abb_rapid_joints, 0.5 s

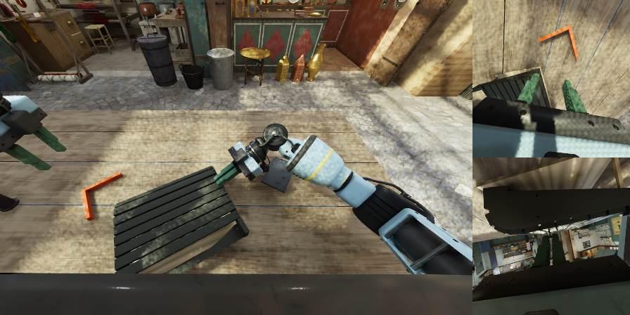R joints 80 20 -60 84 -68 73 -70, 451 51 124, -42 79 -45, -89 -47 0, 6. L joints 151 77 -112 108 -80 98 -56, 434 437 256, 0 0 -100, 100 6 0, 46. Torso joints 398. Base. Head 0 50. Camera 194 0 537, 64 0 -77, 0 -100 0
T_ROB_R: MoveAbsJ [79.8,19.7,-59.5,84.3,-68.5,73.3,-70.1], vmax, fine, tool0;
T_ROB_R: g_MoveTo 6.2;
T_ROB_L: MoveAbsJ [151.2,76.7,-112.0,108.3,-79.5,98.0,-55.6], vmax, fine, tool0;
T_ROB_L: g_MoveTo 45.7;
Set_torso [397.7];
Set_base [0.0,0.0,0.0];
Set_head [0.1,50.1];

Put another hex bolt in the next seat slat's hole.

T_ROB_R: MoveAbsJ [73.7,17.9,-54.1,77.7,-59.3,75.9,-80.4], vmax, fine, tool0;
T_ROB_R: g_MoveTo 0.2;
Set_head [0.0,50.1];
